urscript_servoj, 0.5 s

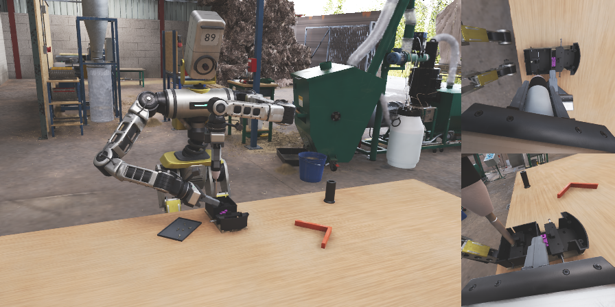R joints 33 39 -49 93 -75 56 -70, 429 -46 76, 0 88 -47, 100 0 0, 0. L joints 89 10 -81 98 -91 98 -18, 379 -30 212, 0 0 -100, 96 -27 0, 36. Torso joints 388. Base. Camera 1658 -474 643, -89 35 -28, 36 93 3
servoj([0.5840, 0.6815, -0.8629, 1.6258, -1.3016, 0.9779, -1.2147]) # right
rq_move(255) # right
servoj([1.5492, 0.1761, -1.4200, 1.7111, -1.5798, 1.7136, -0.3185]) # left
rq_move(171) # left
set_torso([0.388])
set_base([0.000, 0.000, 0.0000])

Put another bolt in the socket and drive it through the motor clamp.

servoj([0.5761, 0.6772, -0.8652, 1.6182, -1.3030, 0.9730, -1.2270]) # right
servoj([1.5199, 0.1800, -1.4461, 1.7224, -1.6121, 1.6858, -0.3145]) # left
rq_move(194) # left
set_base([0.000, 0.000, 0.0002])
